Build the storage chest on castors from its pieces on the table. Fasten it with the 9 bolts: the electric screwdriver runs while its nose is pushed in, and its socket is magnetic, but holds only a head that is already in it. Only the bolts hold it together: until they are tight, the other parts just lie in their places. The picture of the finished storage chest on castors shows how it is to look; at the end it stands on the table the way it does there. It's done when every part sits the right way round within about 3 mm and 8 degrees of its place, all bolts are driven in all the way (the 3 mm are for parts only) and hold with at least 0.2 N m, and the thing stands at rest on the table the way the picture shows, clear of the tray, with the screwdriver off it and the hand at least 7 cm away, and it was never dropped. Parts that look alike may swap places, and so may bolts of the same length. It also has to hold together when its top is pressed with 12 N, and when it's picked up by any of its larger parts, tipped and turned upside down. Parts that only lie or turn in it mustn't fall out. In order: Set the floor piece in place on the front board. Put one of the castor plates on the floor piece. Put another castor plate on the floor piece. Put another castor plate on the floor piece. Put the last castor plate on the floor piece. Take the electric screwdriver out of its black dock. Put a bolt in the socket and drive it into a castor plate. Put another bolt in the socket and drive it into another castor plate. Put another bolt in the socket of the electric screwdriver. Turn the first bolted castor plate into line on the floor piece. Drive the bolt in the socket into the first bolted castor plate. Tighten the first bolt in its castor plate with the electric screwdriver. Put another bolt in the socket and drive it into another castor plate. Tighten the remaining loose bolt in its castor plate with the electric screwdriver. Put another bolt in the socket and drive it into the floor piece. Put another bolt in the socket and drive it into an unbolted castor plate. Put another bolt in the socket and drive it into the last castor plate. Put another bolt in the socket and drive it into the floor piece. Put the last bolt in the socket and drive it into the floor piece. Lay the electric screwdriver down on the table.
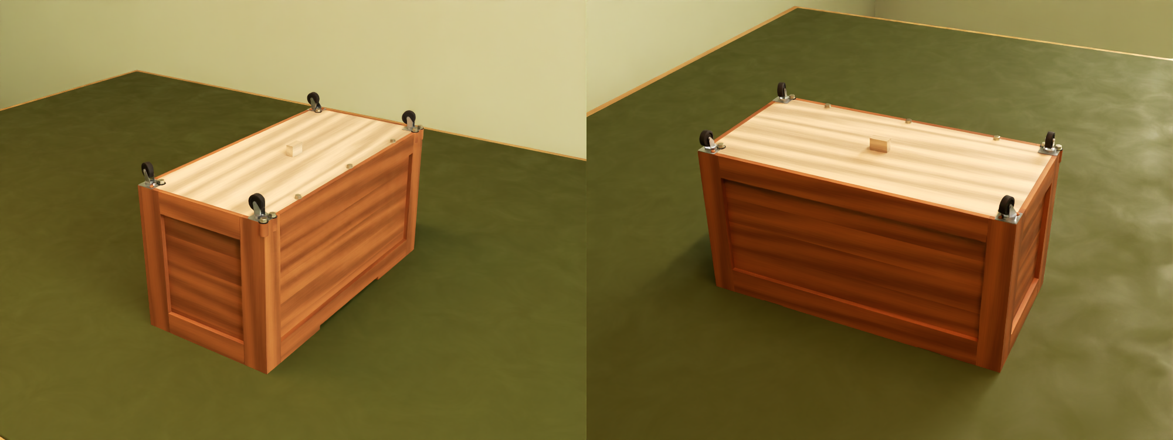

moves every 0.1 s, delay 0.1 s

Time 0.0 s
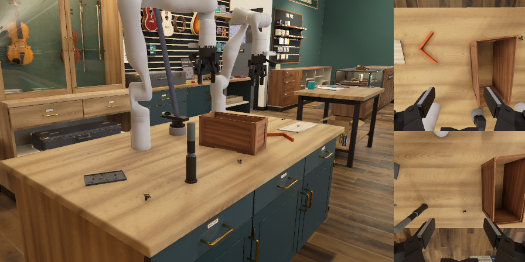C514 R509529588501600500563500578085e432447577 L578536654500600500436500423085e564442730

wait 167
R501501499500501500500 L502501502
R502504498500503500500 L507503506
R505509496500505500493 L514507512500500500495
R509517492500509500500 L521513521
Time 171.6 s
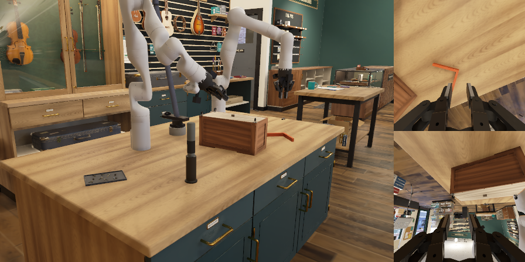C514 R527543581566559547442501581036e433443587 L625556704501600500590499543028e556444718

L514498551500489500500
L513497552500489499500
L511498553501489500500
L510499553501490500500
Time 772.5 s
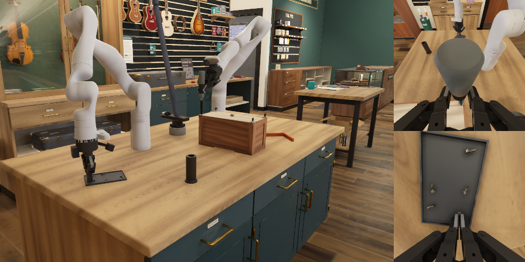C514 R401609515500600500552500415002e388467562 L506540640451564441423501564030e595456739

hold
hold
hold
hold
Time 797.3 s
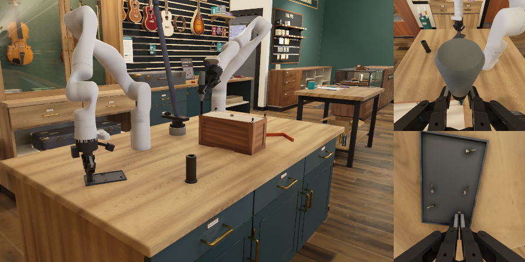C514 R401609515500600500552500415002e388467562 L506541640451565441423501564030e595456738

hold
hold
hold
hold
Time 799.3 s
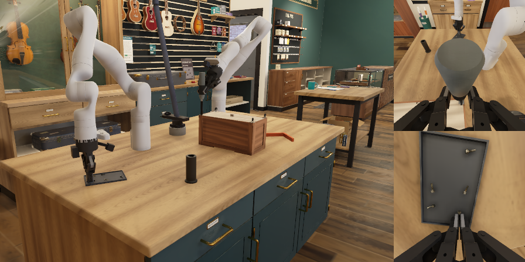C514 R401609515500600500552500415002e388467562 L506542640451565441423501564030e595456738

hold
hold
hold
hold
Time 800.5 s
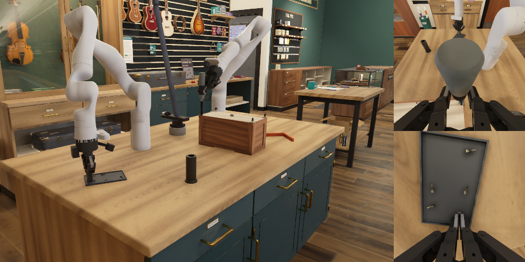C514 R401609515500600500552500415002e388467562 L506542640451564441423500564030e595456738

L500503500
hold
hold
L500503500
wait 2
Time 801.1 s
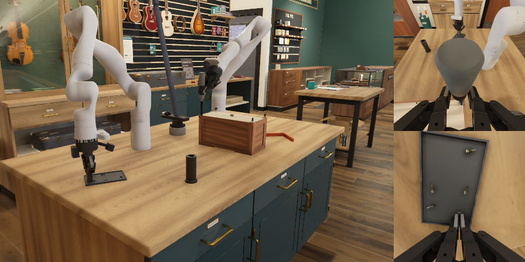C514 R401609515500600500552500415002e388467562 L506542640451565441423500564030e595456738

L501502500
hold
hold
hold
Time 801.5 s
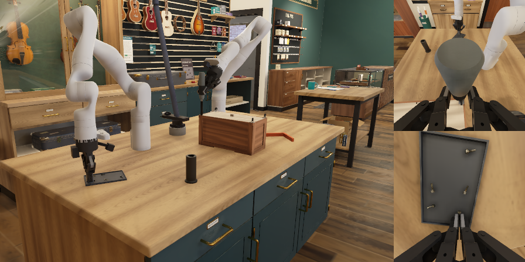C514 R401609515500600500552500415002e388467562 L506542640451565442423500564030e595456738

hold
L500501500
L500500500
L501499500
hold
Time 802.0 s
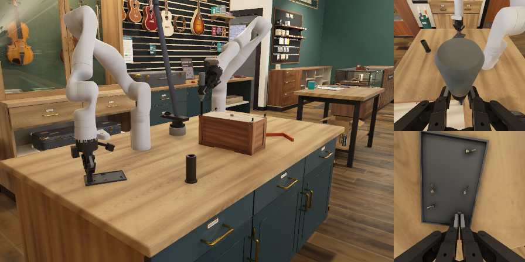C514 R401609515500600500552500415002e388467562 L506542640451565441423500564030e595456738

hold
hold
hold
hold
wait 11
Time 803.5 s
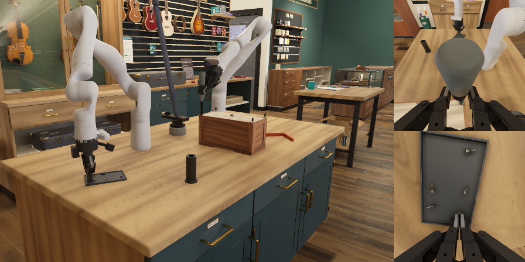C514 R401609515500600500552500415002e388467562 L506541640451564441423500564030e596457738

hold
hold
hold
hold
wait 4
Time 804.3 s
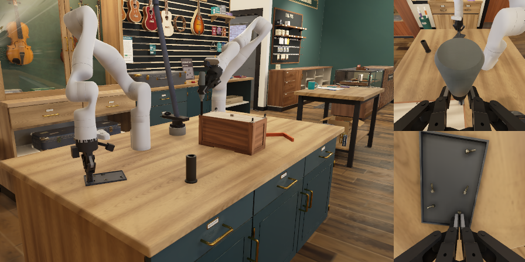C514 R401609515500600500552500415002e388467562 L506541640451564441424500564030e596457738

hold
hold
hold
hold
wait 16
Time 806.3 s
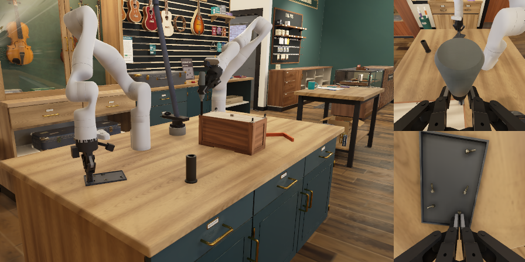C514 R401609515500600500552500415002e388467562 L506541640451564441424500564030e596457738

hold
hold
hold
hold
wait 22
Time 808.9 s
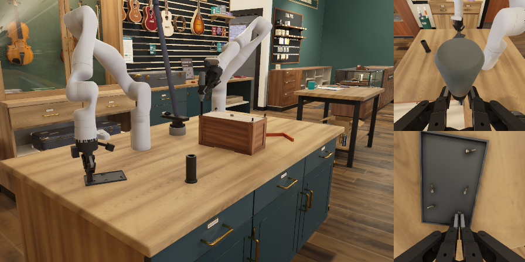C514 R401609515500600500552500415002e388467562 L506541640451564441424500564030e596457738

hold
hold
hold
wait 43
L501501499500500500500
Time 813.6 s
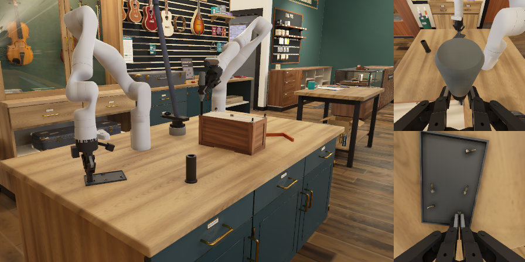C514 R401609515500600500552500415002e388467562 L506541640451564441424500564030e596457738

L503500495503500502500
L505499492506500504500
L508500489509500507500
L510501487512499509500
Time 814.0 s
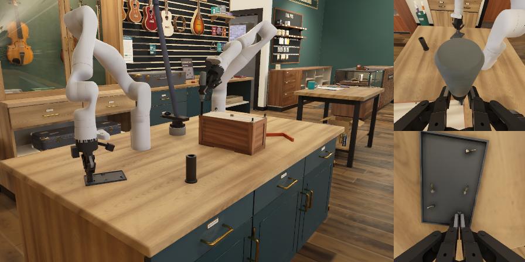C514 R401609515500600500552500415002e388467562 L508541638447567447424491564030e606467731

L511503486513499510500
L511504485512500510500
L510504486511500510500
L509503487510499509500
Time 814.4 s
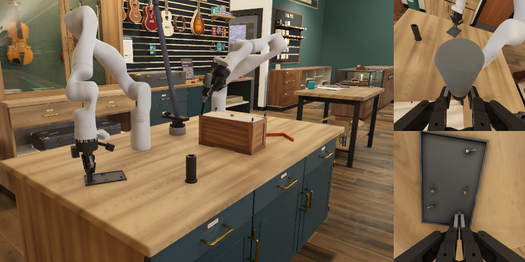C514 R401609515500600500552500415002e388467562 L512543632438568461427467560030e618486718

L506497492506499505500
L502488497
L498476501497499499500
L495470506494499496500
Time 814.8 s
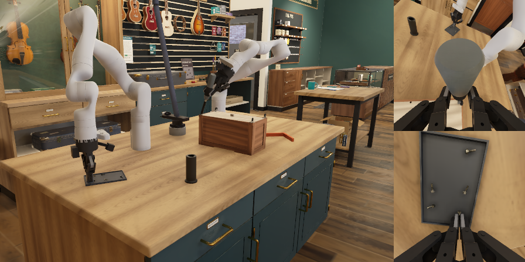C514 R401609515500600500552500415002e388467562 L514539630435567464428462558030e619489717

L489474513490500493500
L484482519487500491500
L483487520485500490500
L485488519486500490500
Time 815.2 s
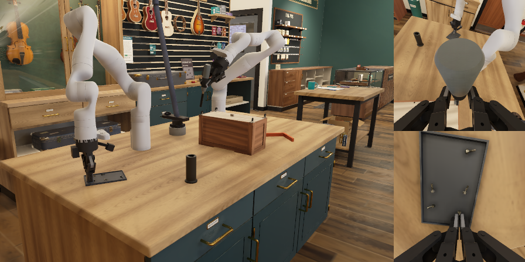C514 R401609515500600500552500415002e388467561 L508530637444567452424482563030e611472729

L487490517488500491500
L490492513491500493500
L493495509494501496500
L495497505496501497500
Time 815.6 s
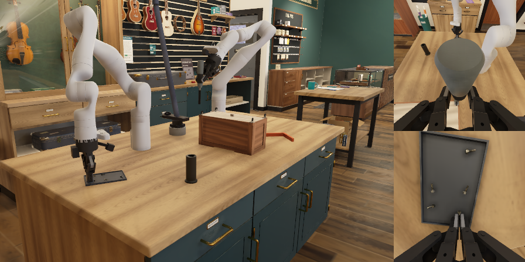C514 R401609515500600500552500415002e388467561 L503527643451565443423499564030e601460740

L498499503
hold
hold
hold
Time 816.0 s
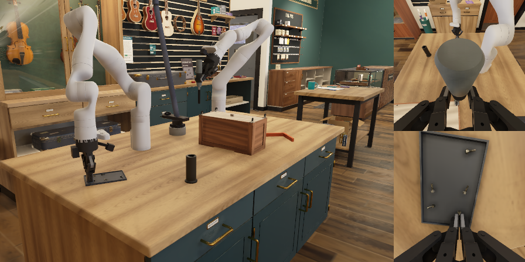C514 R401609515500600500552500415002e388467562 L503527644452565442424501565030e599459741

hold
hold
hold
hold
hold
L500499500
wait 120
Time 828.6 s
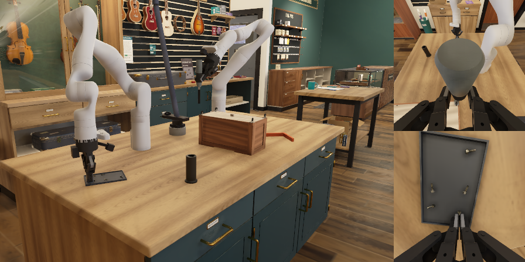C514 R401609515500600500552500415002e388467562 L503527644451565442424501565030e599459741

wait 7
L499497499
L498491498
L497484496
L496477494
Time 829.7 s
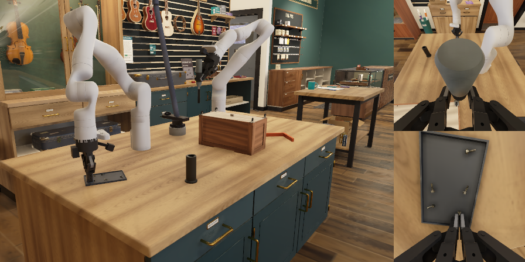C514 R401609515500600500552500415002e388467562 L502524643451565442424501564030e599459741

L494474493
L494475493
L496481494
L497486496
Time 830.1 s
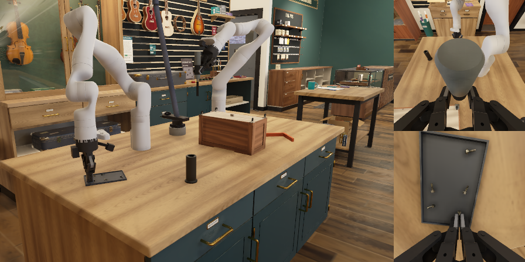C514 R401609515500600500552500415002e388467562 L500515640451565442424501564030e599459738

L498492498
L499496499
hold
hold
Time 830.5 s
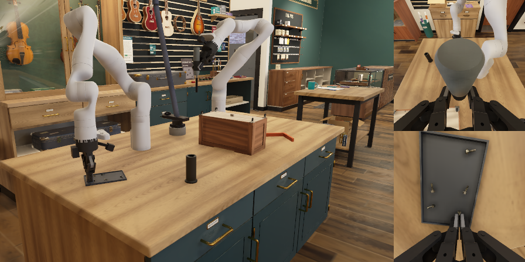C514 R401609515500600500552500415002e388467562 L499512640451565442424501565030e598459737

hold
hold
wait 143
R500499500 L500499501499500500500
R500494500 L501500504497499499500
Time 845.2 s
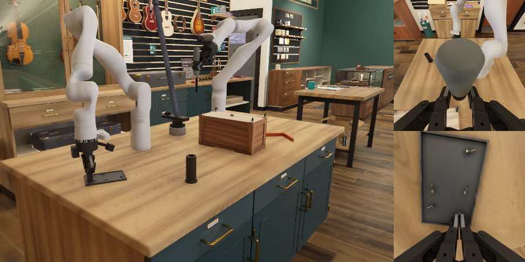C514 R401609515500600500552500415002e388467562 L499512640451565441424501565030e598459738

R502486501500500499500 L502500508494499498500
R510475504503499498500 L503499512491499496500
R520471511506498496500 L504498515489499495500
R532473518510496493500 L503498517488499495500
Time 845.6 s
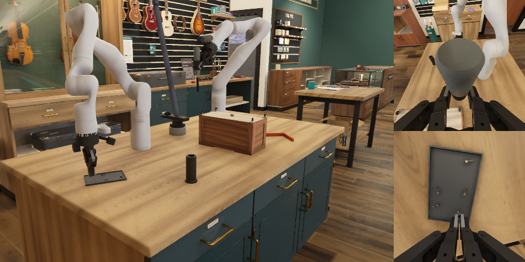C514 R405601517503600504554502416002e388463566 L500511644456560433423512562030e595455749

R538477524513495490500 L504498518487499495500
R544480526515495489500 L505498518487498495500
R543481525515495489500 L505499517488498495500
R541484522513495489500 L503499515490499495500
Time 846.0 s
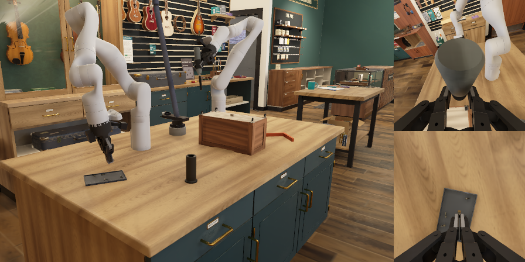C514 R422591527516596523560509421002e388464565 L502511652461549422423529557030e585451769

R535486520511496490500 L503499512491499495500
R530489519510497492500 L503499509492499496500e475496530
R525491516509498493500 L503500506493499497500e481498521
R521493513507498494500 L503499504495499498500
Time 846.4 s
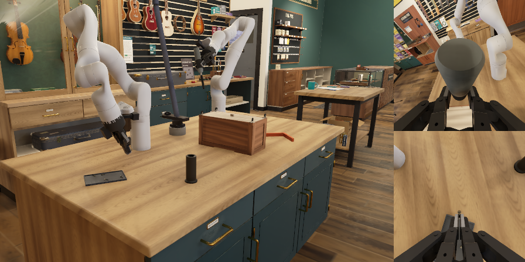C514 R435586535525590536565512425002e387467562 L503510656465542416424540551030e576450782

R519494511506498494500 L503500504495499498500
R520493512506498494500 L504498503495499498500
R526490516508498493500 L504497491498499499500e495496494
R537485523511496490500 L505494473502499502500e480488487
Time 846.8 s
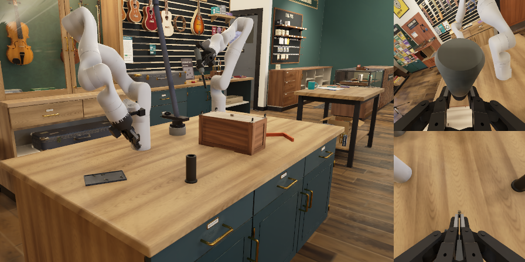C514 R444583540532583545568513428002e387470559 L505510656467538413425545548030e575450783

R536485522511496490500 L505497468505499503500
R527487517509498492500 L505496474504499503500e467486492
R520489513507499493500 L504496480503500502500e460487497
R518491513506498493500 L503496481503500502500e457488495
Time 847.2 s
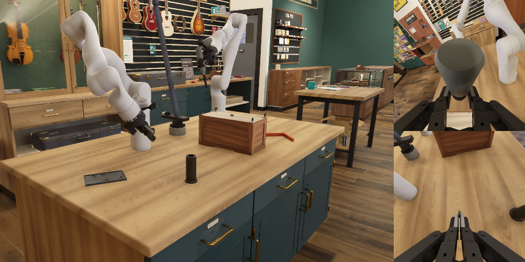C514 R456577548539572557573513433002e387474554 L506509645467543416423539550030e560443779

R522490514507498493500 L503497478504500503500
R532486519509498490500 L504496469506499504500
R541482524511497487500 L506497461508499505500
R545481526512497486500 L506496457508499505500
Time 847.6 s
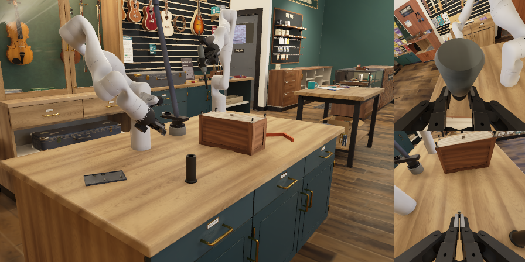C514 R469571556546559566577511437002e388480549 L508508632465548420420530553030e544438768

R547480525513497486500 L507495456508499504500
R547480525513498486500 L507494457508499504500
R547480525512498486500 L508494458508499505500
R546480525512499485500 L507495457508499505500
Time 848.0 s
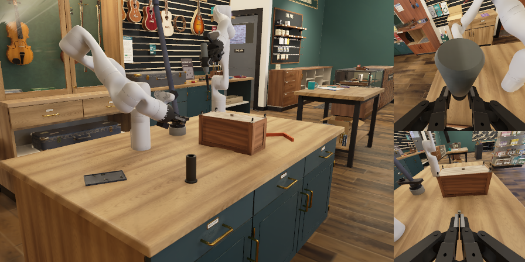C514 R489563567553536577581506442002e391491539 L511507614463556426418518555030e535436748

R545481525512499486500 L507496456508498504500
R540484524511500487500 L505495456507498504500
R534486524508500490500 L505495457507498504500
R526491524505501494500 L504496460507499504500
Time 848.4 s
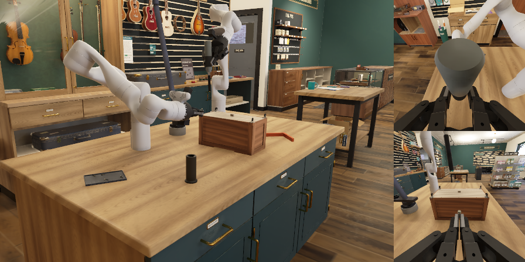C514 R506556577556515582583500444002e397504531 L513505596462563432416507554030e530439727

R519493522503501497500 L502502466506499504500
R511496516 L501511479503499503500
R506498510500501499500 L500519491
L500517498e497502495
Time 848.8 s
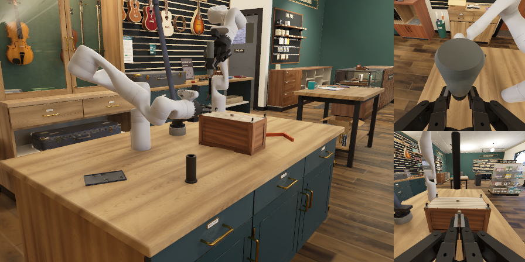C514 R512554584556511582582499443002e400506529 L514510586460565436415500553030e528443714

R500500501 L500510500
R500500499 L499504501
hold
hold
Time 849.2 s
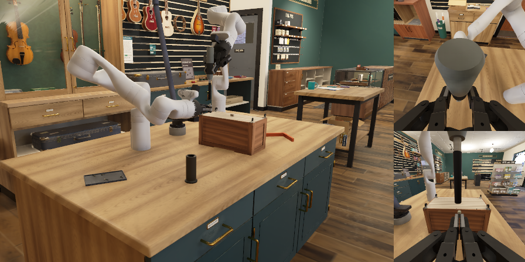C514 R512553585557511582582499443002e399506529 L514513586460565435415500553030e527443713

hold
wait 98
L500500500
L501504500
L502509500
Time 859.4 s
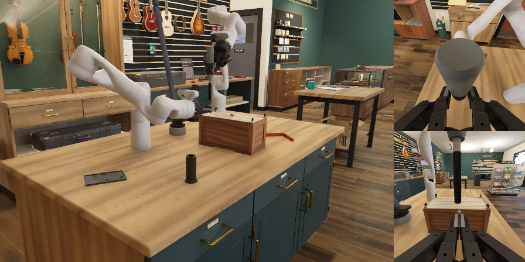C514 R512553584557511582582499443002e399506529 L514513586460565435415500553030e527443713

L502511499
L502509499
L501505500
L501504500
